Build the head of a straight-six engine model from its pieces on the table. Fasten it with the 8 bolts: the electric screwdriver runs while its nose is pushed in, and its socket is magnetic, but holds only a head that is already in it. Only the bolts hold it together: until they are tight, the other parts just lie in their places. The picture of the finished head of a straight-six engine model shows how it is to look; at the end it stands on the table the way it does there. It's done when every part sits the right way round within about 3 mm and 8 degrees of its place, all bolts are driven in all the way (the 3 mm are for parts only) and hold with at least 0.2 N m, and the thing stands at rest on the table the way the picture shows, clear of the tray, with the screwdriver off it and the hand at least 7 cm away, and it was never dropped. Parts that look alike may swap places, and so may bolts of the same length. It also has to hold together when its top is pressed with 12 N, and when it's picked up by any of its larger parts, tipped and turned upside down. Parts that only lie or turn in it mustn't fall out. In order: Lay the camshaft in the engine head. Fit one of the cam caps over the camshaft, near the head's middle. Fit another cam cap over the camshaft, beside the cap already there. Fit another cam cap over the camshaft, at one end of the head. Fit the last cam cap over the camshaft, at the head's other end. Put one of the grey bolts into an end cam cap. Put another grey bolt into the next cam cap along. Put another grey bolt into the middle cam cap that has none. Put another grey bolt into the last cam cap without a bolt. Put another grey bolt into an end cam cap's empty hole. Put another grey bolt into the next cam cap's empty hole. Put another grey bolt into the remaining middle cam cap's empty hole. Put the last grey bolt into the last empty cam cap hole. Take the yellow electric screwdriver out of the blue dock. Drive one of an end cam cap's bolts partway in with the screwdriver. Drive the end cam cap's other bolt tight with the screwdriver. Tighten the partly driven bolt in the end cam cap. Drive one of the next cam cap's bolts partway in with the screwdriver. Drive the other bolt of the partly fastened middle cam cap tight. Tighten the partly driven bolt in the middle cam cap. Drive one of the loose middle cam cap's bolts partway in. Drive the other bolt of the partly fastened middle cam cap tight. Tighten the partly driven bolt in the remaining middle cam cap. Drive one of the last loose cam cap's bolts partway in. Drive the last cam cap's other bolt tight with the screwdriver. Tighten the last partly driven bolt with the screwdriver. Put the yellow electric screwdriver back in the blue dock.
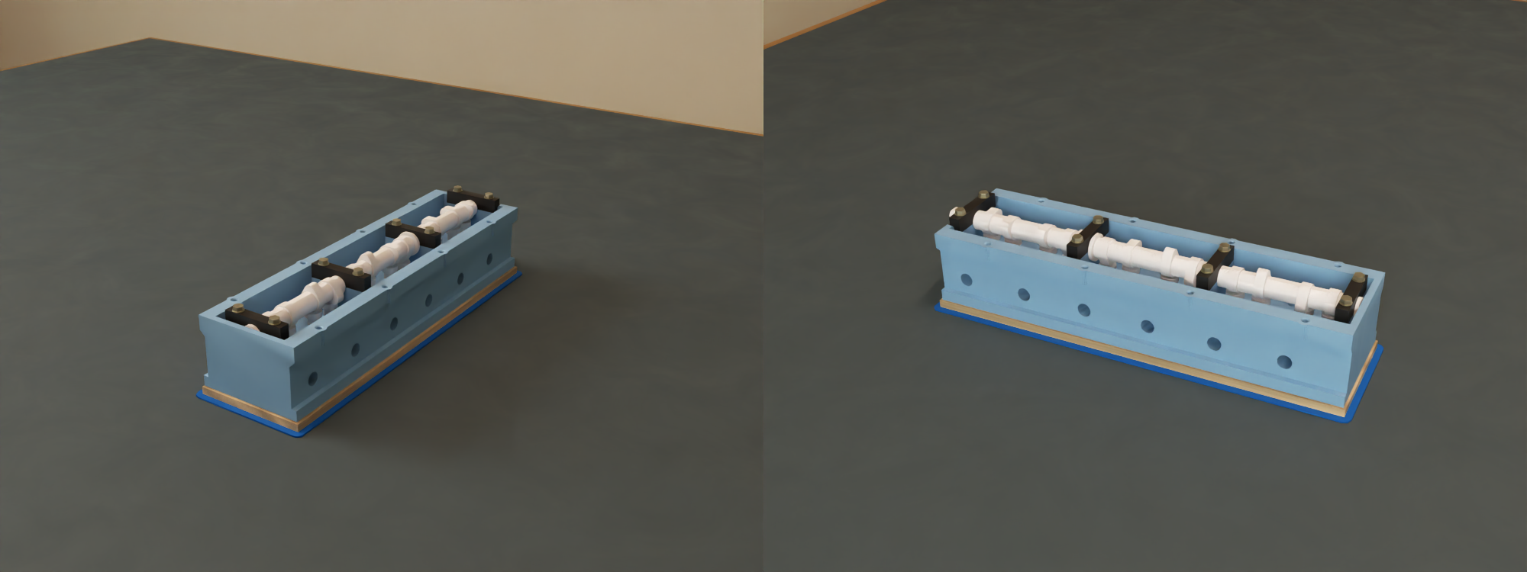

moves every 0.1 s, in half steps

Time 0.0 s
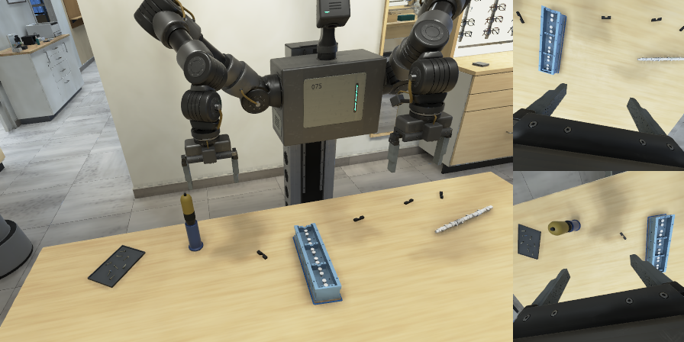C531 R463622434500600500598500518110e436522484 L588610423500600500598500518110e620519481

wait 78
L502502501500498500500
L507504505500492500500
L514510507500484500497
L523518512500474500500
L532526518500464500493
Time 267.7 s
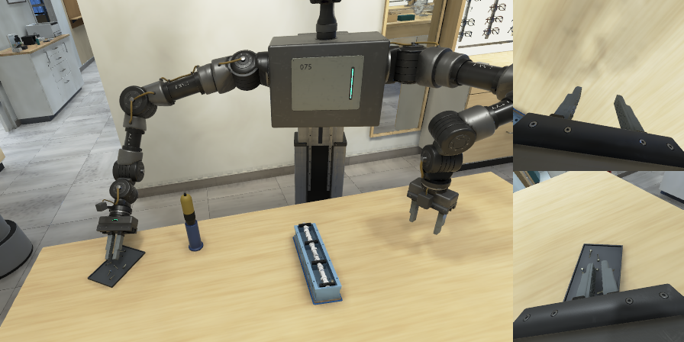C531 R377683432495558419400500507013e394590521 L608664430500600500559500420060e663571430

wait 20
R501500498
R500500494
R500502483
R500506477
R501508473
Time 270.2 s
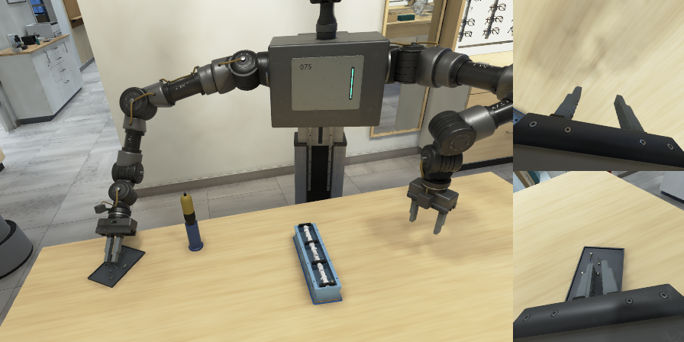C531 R376684429495558419400500506013e394591519 L608664430500600500559500420060e663571430

R501510473500502500500
R499510478
R500512487
R498512495
R499510497
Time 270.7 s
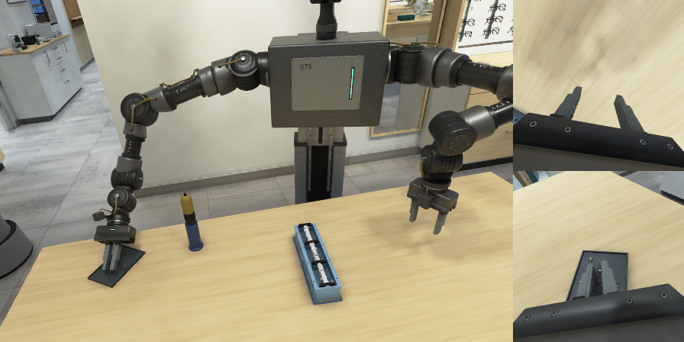C531 R376686425494558419400500507013e395595515 L608664430500600500559500420060e663571430

R501506498
R500504500
hold
hold
R499504502500500500487
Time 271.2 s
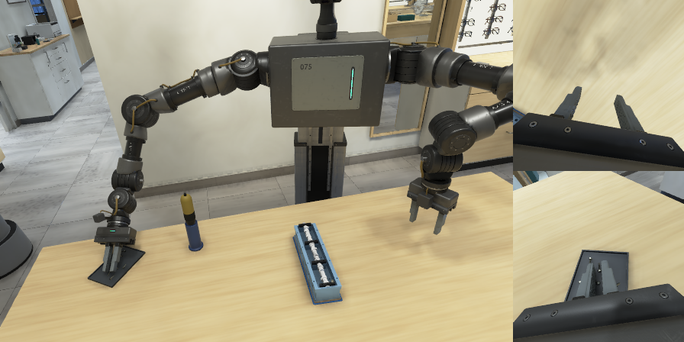C531 R376687424494558419400500507013e396596514 L608664430500600500559500420060e663571430

L500500500
hold
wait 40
R500502500
R501500503
R501496503
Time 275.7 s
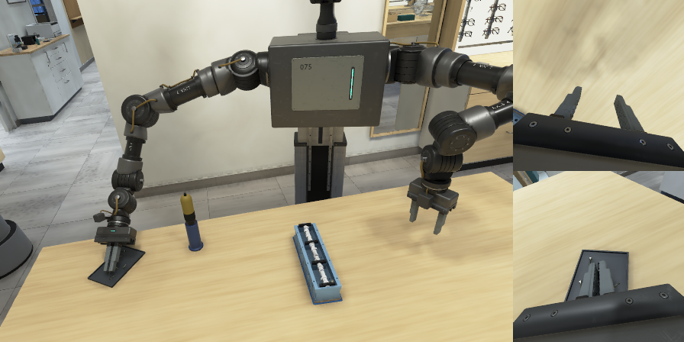C531 R376687424494558419400500507006e396596514 L608664430500600500559500420060e663571430

R500490500
R501482498
R508478496503500499500
R515474493508500496500
R528470487512500496500
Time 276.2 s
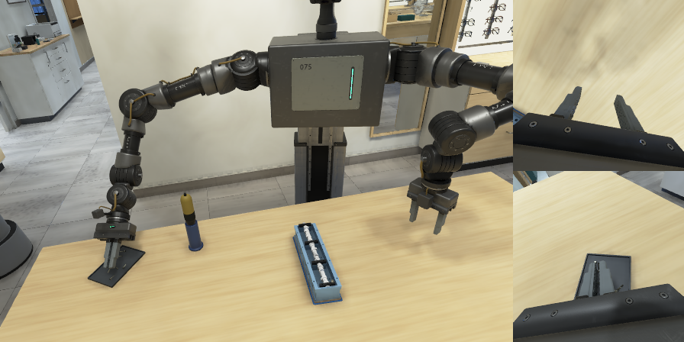C531 R378682424495561421400501508006e394592516 L608664430500600500559500420060e663571430

R544468484517502495500
R560470481522502493500
R575470480527502490500
R585472481529502491500
R590476485529504491500
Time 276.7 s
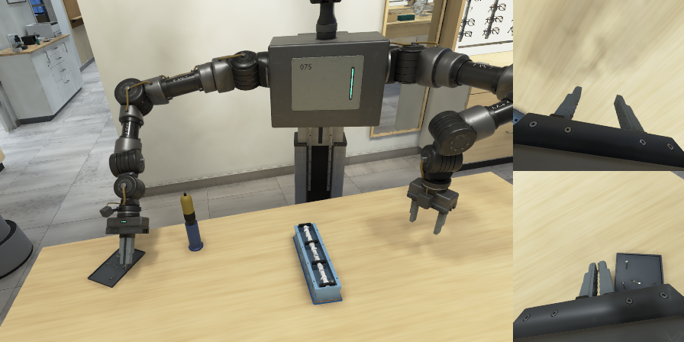C531 R396675419497576435401506510006e393584515 L608664430500600500559500420060e663571430

R596480487529504491500
R597484490529504491500e510486442
R597486490529504491500
R598486488528504493500
R600488487528504493500
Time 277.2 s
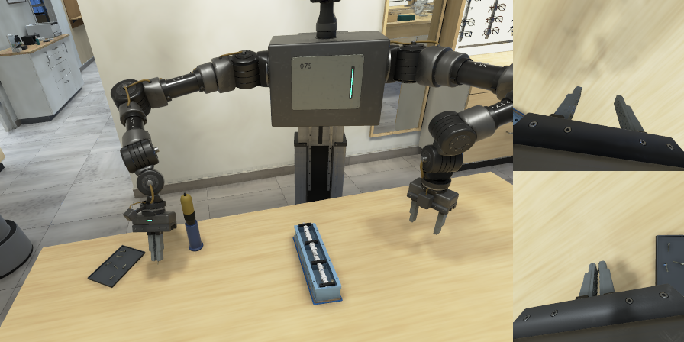C531 R419671417501588453402509515006e396581501 L608664430500600500559500420060e663571430

R600488487528504493500
R599490490526504492500e540490406
R598490492526504492500
R596490493527504495500
R596490492527504495500
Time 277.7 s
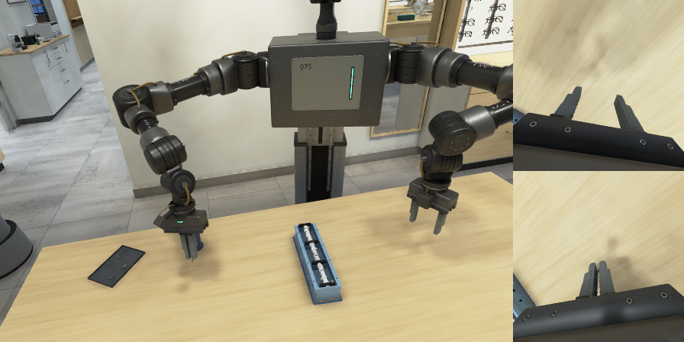C531 R447667414505597477403510522006e406579478 L608664430500600500559500420060e663571430

R596492492525504494500
R598492492525504494500
R600492493525504496500
R601492495525504496500e578480422
R599492495523504495500e583462426
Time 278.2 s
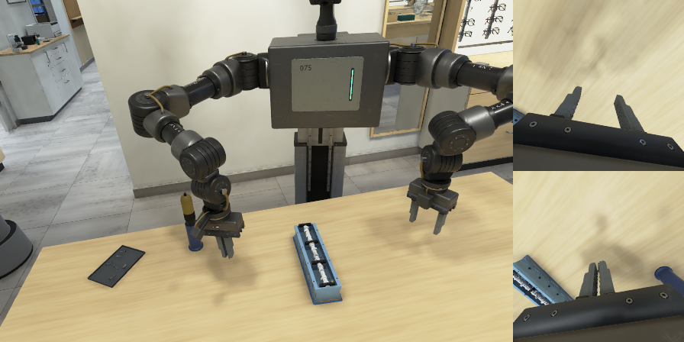C531 R472665412509600499404509528006e424578457 L608665430500600500559500419060e663571430

R596490493523504495500e587466433
R595490495523504495500
R594498499523504495500e591486447
R594496499523504495500
R594494497522504497500
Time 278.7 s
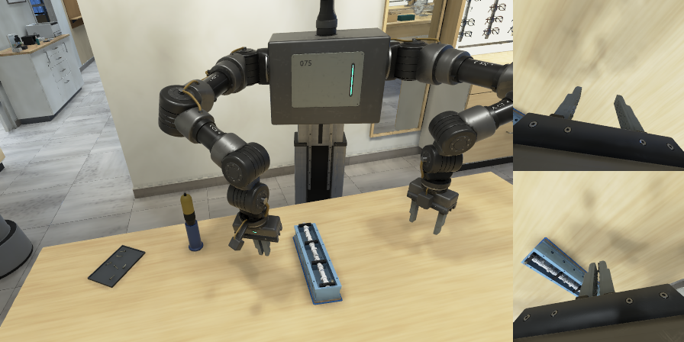C531 R497663411513597519406506533006e448572441 L608664430500600500559500419060e663570430

R599496501522504497500e602494462
R597494500520502498500
R596496500520502498500
R595500502518504496500e608506483
R585508506516502497500
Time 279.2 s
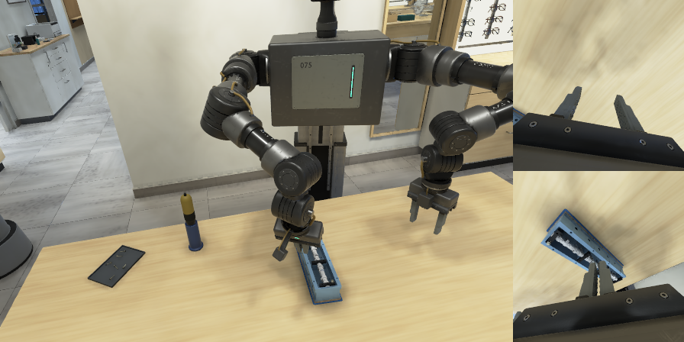C531 R522663412516592536407501536006e476572434 L608664430500600500559500420060e663570430

R571512504513502498500
R554520504509502499500e570522499
R540520501506502500500
R521522501
R510520501e515516501
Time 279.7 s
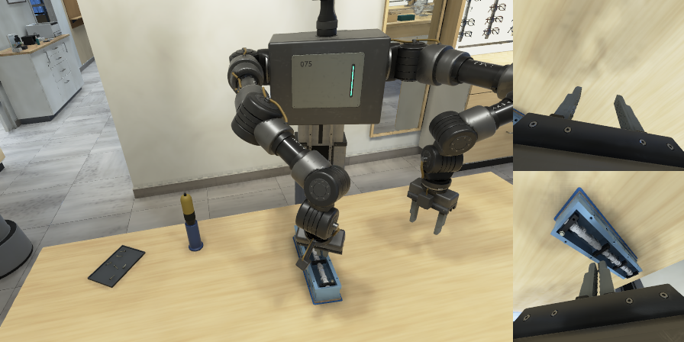C531 R534668413516589542407499538006e495577434 L608664430500600500559500420060e663570430

R502514501501500498500
R500508500
hold
hold
hold
hold
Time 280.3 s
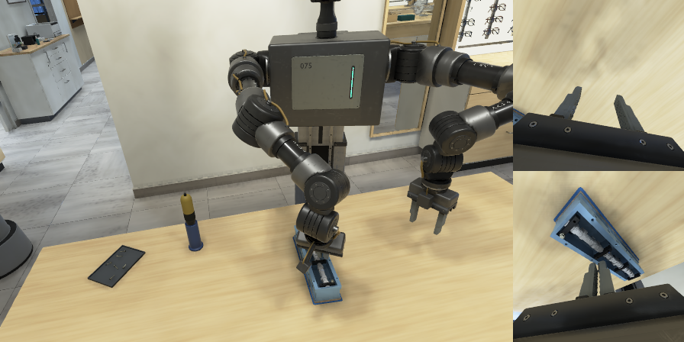C531 R534669413517589543407500537006e495579434 L608664430500600500559500420060e663571430

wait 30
R500502500
R500504500
R500506500499500497500
R502508501
R501510503499500497500
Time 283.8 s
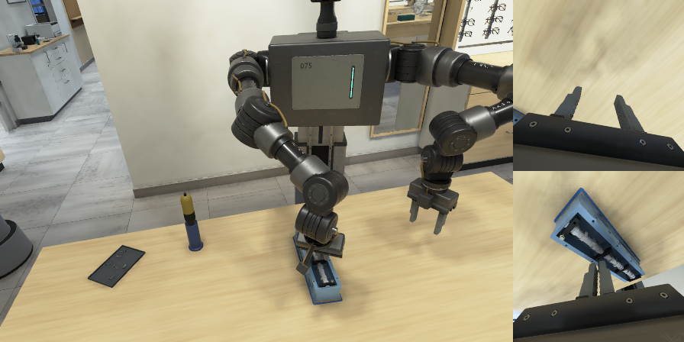C531 R534671412518589542407501538006e494579434 L608664430500600500559500420060e663571430

R501510503499500497500
R500508500499500497500
R500506500
R500504500
R499504502
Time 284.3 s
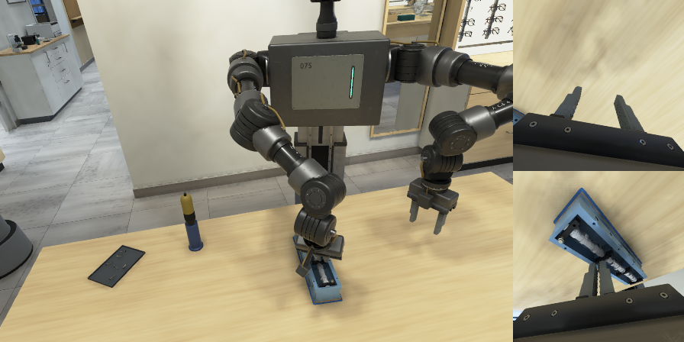C531 R534673413519589542407502537006e493581434 L608664430500600500559500420060e663571430

R499504502
R500504500
R501506498
R500506500
R500506500
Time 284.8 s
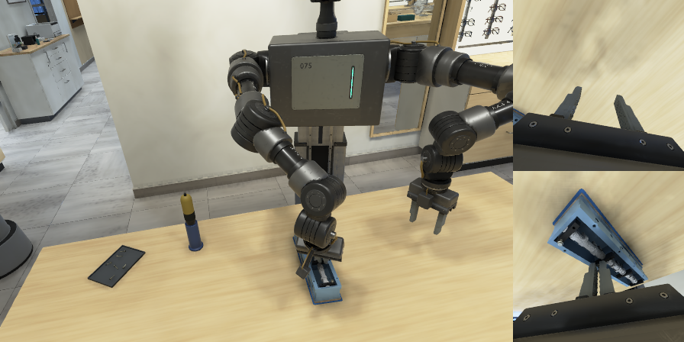C531 R534674413519589542407502537006e494582434 L608664430500600500559500420060e663571430

R498506499
hold
R500504500
hold
hold
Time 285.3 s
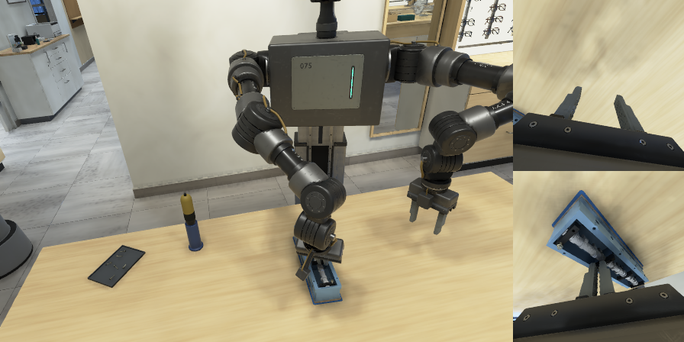C531 R534675413519589542407502537006e495583434 L608664430500600500559500420060e663571430

hold
hold
hold
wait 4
R500498500500500500515
R500498500500500500505
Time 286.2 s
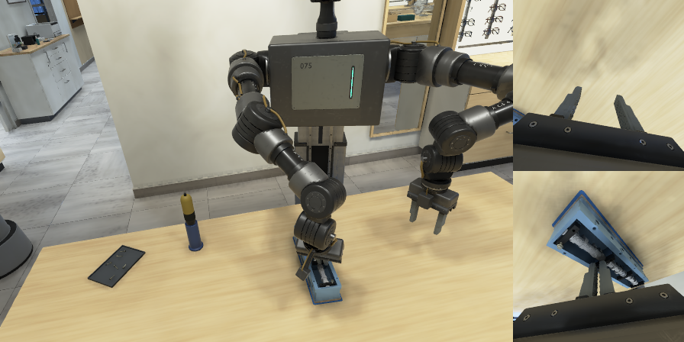C531 R534675413519589542407502537013e495583434 L608664430500600500559500420060e663571430

R500500500
hold
hold
hold
hold
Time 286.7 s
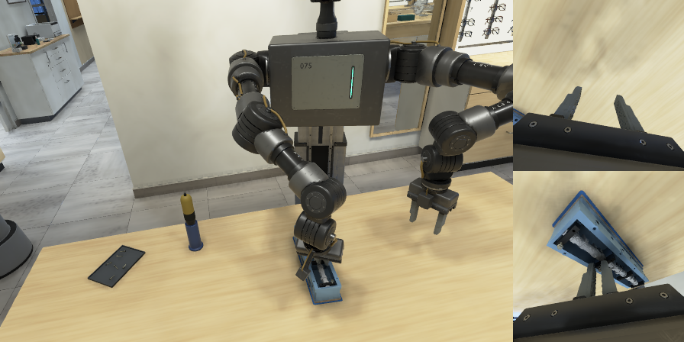C531 R534675412519589542407502537011e495583434 L608664430500600500559500420060e663571430

hold
hold
hold
hold
hold
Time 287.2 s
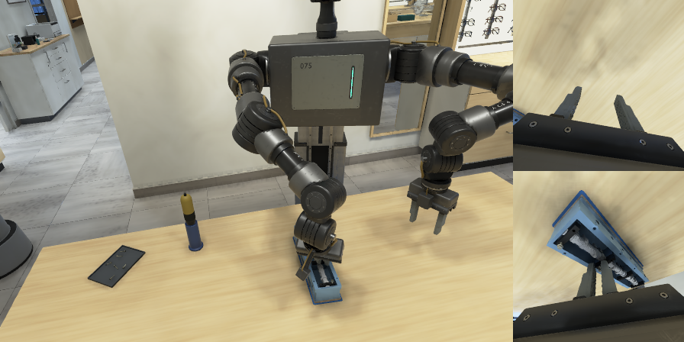C531 R534675413519589542407502537011e495583434 L608664430500600500559500420060e663571430

hold
hold
hold
hold
hold
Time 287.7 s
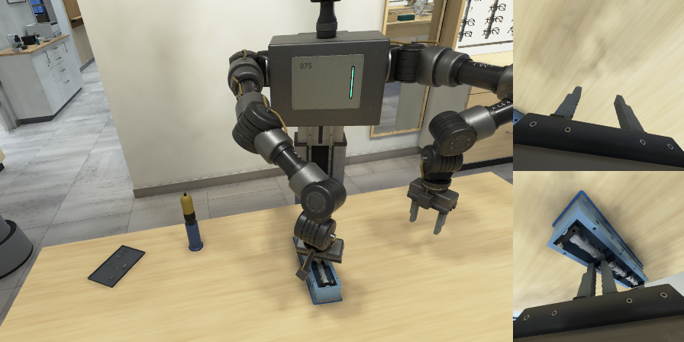C531 R534675413519589542407502537011e495583434 L608664430500600500559500420060e663571430

hold
hold
hold
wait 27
R500498500
R500496500
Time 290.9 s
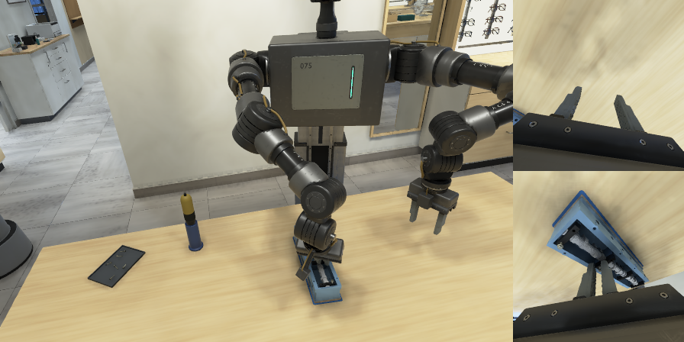C531 R534675412519589542407502537011e495583434 L608664430500600500559500420060e663571430

R500492500
R497486501
R492482499
R485478499497500501500
R471476498497502503500
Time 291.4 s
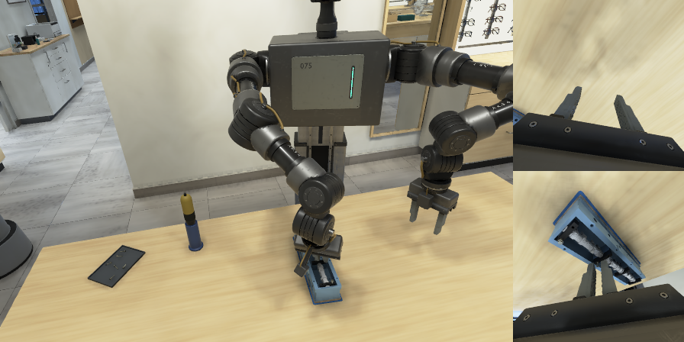C531 R533672412519589541407502537011e491580434 L608664430500600500559500420060e663571430

R455476497499502504500
R437476493498502506500
R423474490495502507500
R412474490495504509500
R406474490494504511500
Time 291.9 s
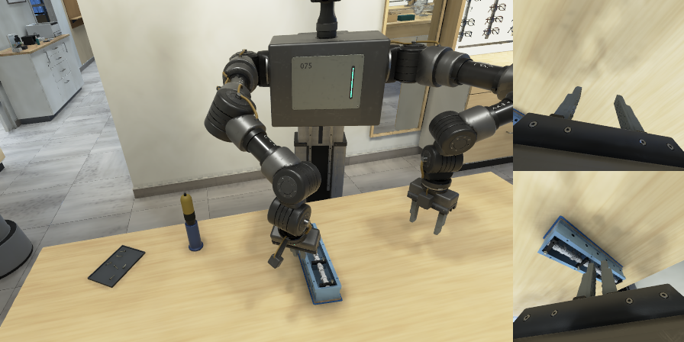C531 R518666411515591538408499539011e477573434 L608664430500600500559500420060e663571430

R408476491494504511500
R408478491493504513500
R404482496493506513500
R403484498493506513500
R401486499491506514500
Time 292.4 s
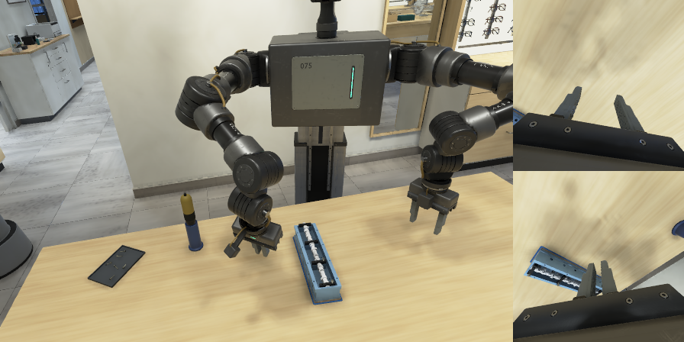C531 R491660408506595531411492544011e461566437 L608664430500600500559500420060e663571430

R400486501490506516500
R401490503490506518500
R402490502490508518500e449476524
R402490502488508517500
R399488503488508517500
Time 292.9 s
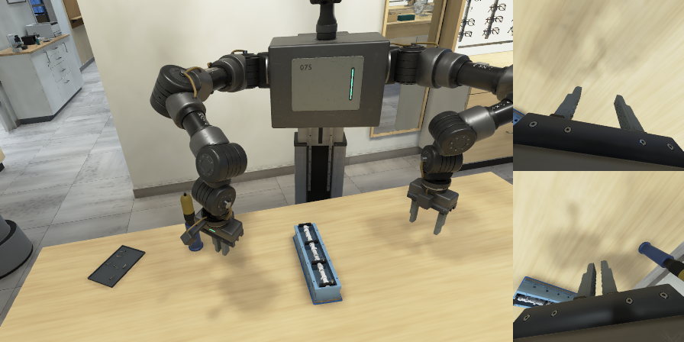C531 R464657409494597521416483551011e445560443 L608665430500600500559500420060e663571430

R401488505488508517500
R400494507488508517500
R400496507485508518500
R402496508483508519500
R400498512483510519500e453488537
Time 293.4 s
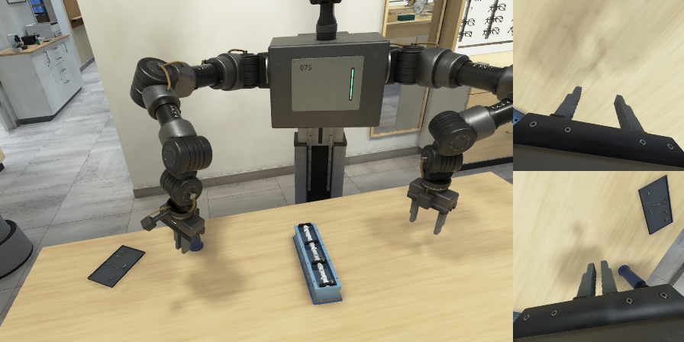C531 R438655410480597510423478560011e431557452 L608664430500600500559500420060e663571430

R400502513483510519500
R401502516483510519500
R400502518481510519500e442516550
R400504518480510521500
R401510522477510522500e445526553
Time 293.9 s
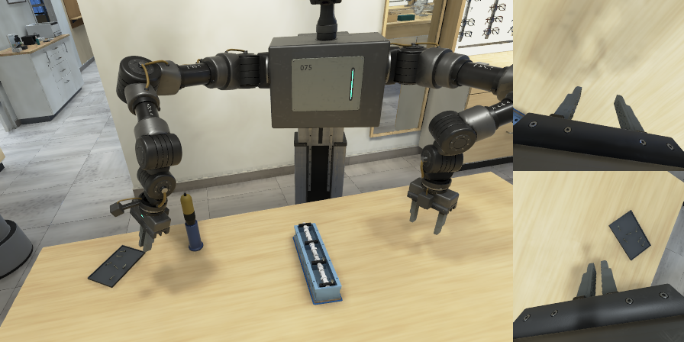C531 R412655414464593496433476570011e418558464 L608664430500600500559500420060e663571430

R405514522476510521500e447534555
R407516522476510521500
R410522526473510522500e451548566
R415526531471512522500e451558574
R423534539471510522500e454560575
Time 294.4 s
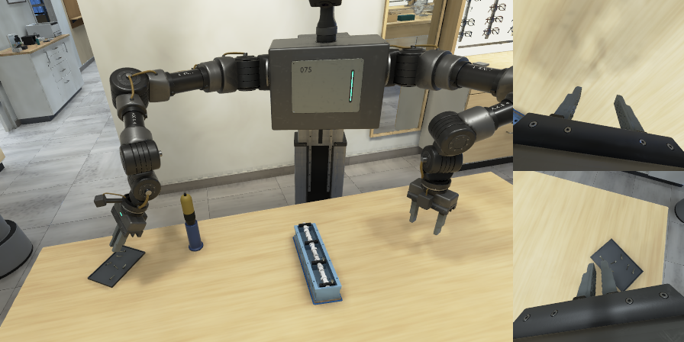C531 R388661421446582481444482581011e405569480 L608665430500600500559500420060e663572430

R433540540471510522500
R454550547471508522500
R475552548472508520500
R493554544475506517500e488546540
R503552539479504512500
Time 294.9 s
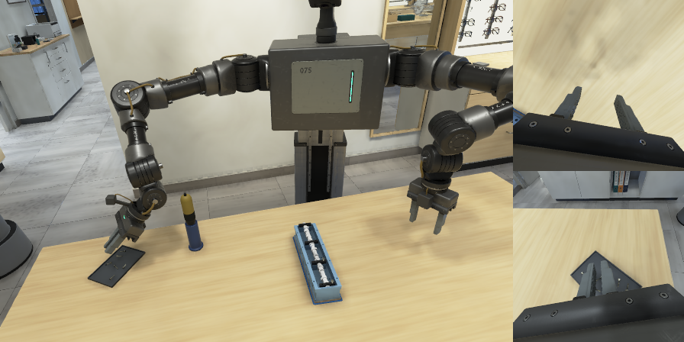C531 R377673432431564467453494588011e399581493 L608664430500600500559500420060e663571430

R508546532484504509500
R512542526490502505500
R512528513495500502500e502522505
R509518505
hold
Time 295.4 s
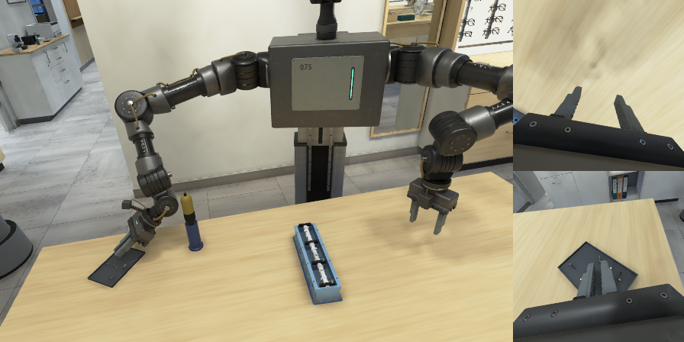C531 R379682437427558463455499589011e399588495 L608664430500600500559500420060e663571430

R500502500
hold
hold
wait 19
R498502499
R494502498
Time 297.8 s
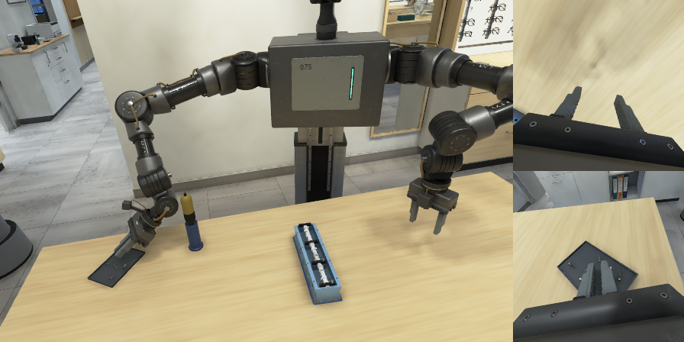C531 R379682437427558463455499589011e399588495 L608664430500600500559500420060e663571430

R489504496499502502500
R482504491
R478508490500502500500
R476508489500502500500
R482512491500502500500
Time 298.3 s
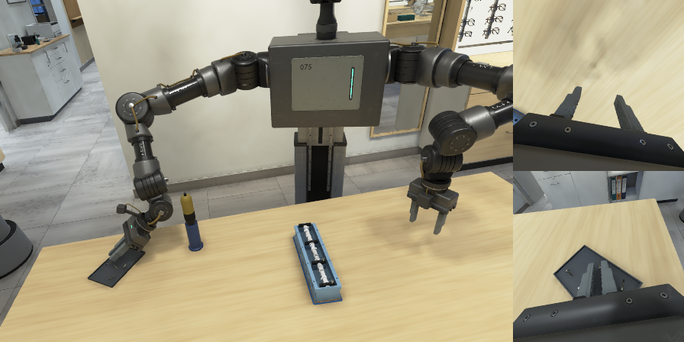C531 R375684435426557464456499590011e400589493 L608664430500600500559500420060e663571430

R490512492500502500500
R495512496
R498510499
R499508502
hold
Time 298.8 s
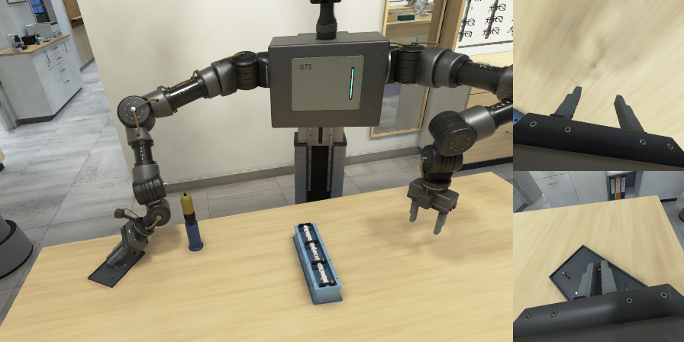C531 R373687434426557465457499590011e401591492 L608664430500600500559500420060e663571430

R500502500
hold
R500500500500500500489
hold
hold
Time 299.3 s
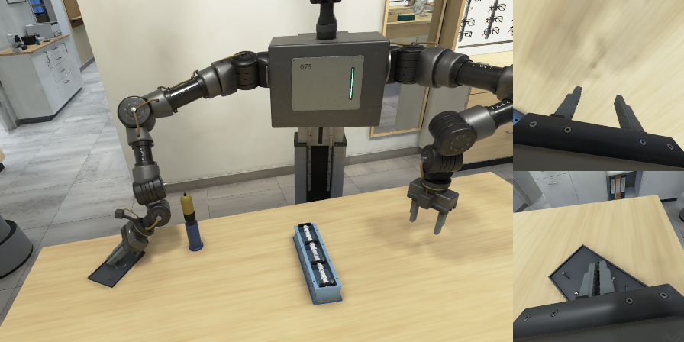C531 R373687434426557465457499590006e401591491 L608664430500600500559500420060e663571430

hold
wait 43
R500498500
R500492500
R499486502
R499480497501500498500
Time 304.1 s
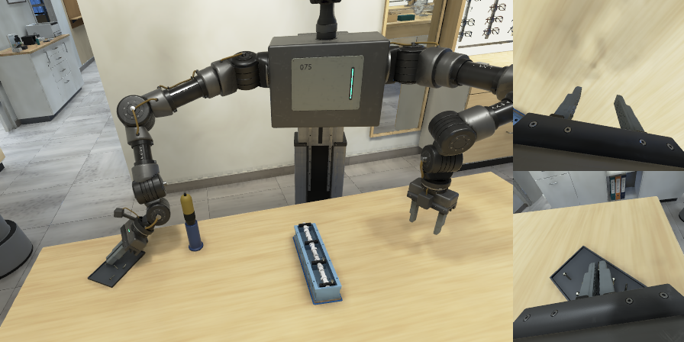C531 R373686434426557465457499590006e401590492 L608664430500600500559500420060e663571430

R495476490501500496500
R495472479501502492500
R497472471503502486500
R507470462505502479500
R520466454506504472500
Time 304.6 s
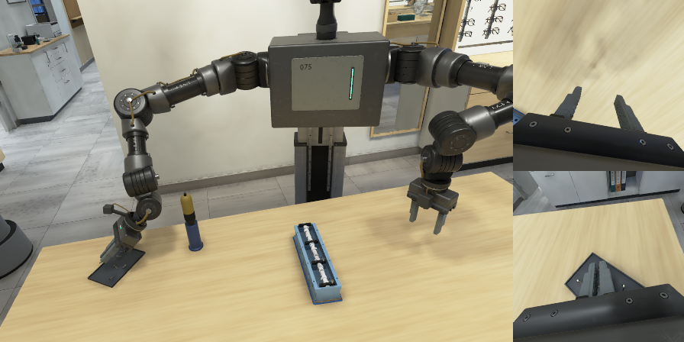C531 R372679428432565467458502591006e399586493 L608664430500600500559500420060e663571430

R538466452507504468500
R556470456508504465500
R573474462509504463500
R587478471508506465500
R596482481509506467500
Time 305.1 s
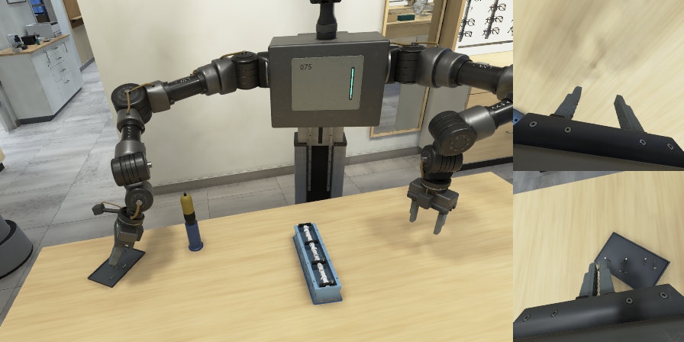C531 R386672419452584474462507592006e402581486 L608664430500600500559500420060e663571430

R603484485509504469500
R604486488509504469500e516486465
R605490490509504469500
R604490494508504471500
R603488496509504474500
